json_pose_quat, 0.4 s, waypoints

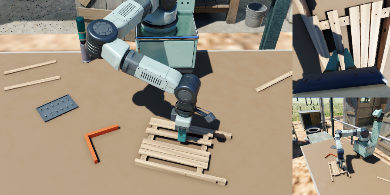R 447 44 39, 0 0 -100, 96 -28 0, 21. Camera 1209 -91 915, -74 0 -67, 1 100 0
{"arm": {"position": [0.447, 0.044, 0.039], "rotation": [0.002, 0.799, 0.602, 0.000], "gripper": 0.021}}

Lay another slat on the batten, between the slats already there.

{"arm": {"position": [0.447, 0.044, 0.035], "rotation": [0.003, 0.799, 0.601, 0.000], "gripper": 0.011}}
